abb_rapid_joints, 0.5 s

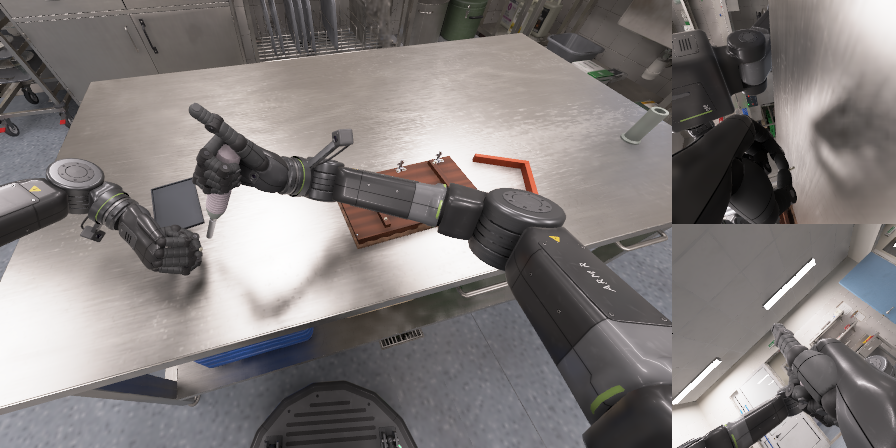R joints 78 12 -85 78 19 59 137, 393 146 255, -85 45 27, 52 70 49, 0, tips 65 95 80, 22 34 65, 5 31 59, -11 28 54, -27 36 70. L joints 89 61 -99 86 -31 83 5, 433 225 28, 21 -79 -57, 97 26 0, 0, tips 18 -38 106, 19 -51 108, 7 -44 68, -10 -42 60, -21 -40 55. Torso joints 179. Base. Camera 158 -3 490, 58 -5 -81, -6 -100 1
T_ROB_R: MoveAbsJ [77.9,12.2,-85.1,77.5,19.3,59.0,136.8], vmax, fine, tool0;
T_ROB_R: g_MoveTo 0.0;
T_ROB_R: Set_thumb [65.3,95.0,79.9];
T_ROB_R: Set_index [21.6,33.8,64.9];
T_ROB_R: Set_middle [5.4,30.9,59.3];
T_ROB_R: Set_ring [-11.1,28.1,54.5];
T_ROB_R: Set_little [-26.8,35.5,69.6];
T_ROB_L: MoveAbsJ [89.0,61.5,-99.4,86.0,-30.7,83.1,4.7], vmax, fine, tool0;
T_ROB_L: g_MoveTo 0.0;
T_ROB_L: Set_thumb [17.6,-38.1,106.1];
T_ROB_L: Set_index [19.4,-50.7,107.6];
T_ROB_L: Set_middle [6.7,-43.6,67.6];
T_ROB_L: Set_ring [-9.6,-41.8,60.2];
T_ROB_L: Set_little [-21.5,-40.3,54.6];
Set_torso [179.3];
Set_base [0.0,0.0,0.0];

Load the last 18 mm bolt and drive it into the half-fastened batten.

T_ROB_R: MoveAbsJ [79.4,8.8,-87.4,73.2,16.2,66.8,138.5], vmax, fine, tool0;
T_ROB_R: Set_thumb [63.8,95.8,79.9];
T_ROB_R: Set_index [22.0,35.5,61.4];
T_ROB_R: Set_middle [5.2,35.3,56.3];
T_ROB_R: Set_ring [-11.2,31.3,50.9];
T_ROB_R: Set_little [-27.0,36.5,65.8];
T_ROB_L: g_MoveTo 0.5;
T_ROB_L: Set_thumb [17.6,-41.1,105.1];
T_ROB_L: Set_index [20.3,-47.8,105.8];
T_ROB_L: Set_middle [6.7,-43.5,68.1];
T_ROB_L: Set_ring [-9.6,-41.9,60.1];
T_ROB_L: Set_little [-21.1,-40.5,55.1];
Set_base [0.0,-0.1,0.0];
